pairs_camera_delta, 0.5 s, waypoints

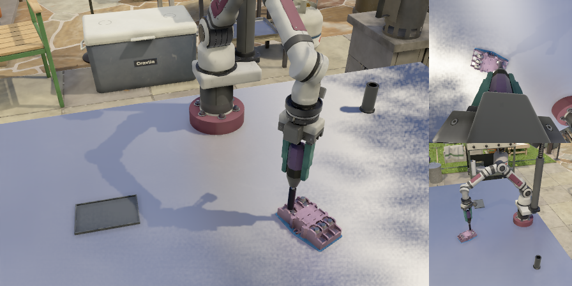R 172 58 918, 1 80 60, -78 -36 50, 34. Camera 744, -1 -80 -59

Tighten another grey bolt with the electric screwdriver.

position x=+0 y=+4 z=+3 rotation rx=+0.0 ry=+0.1 rz=-0.1 grip=-10
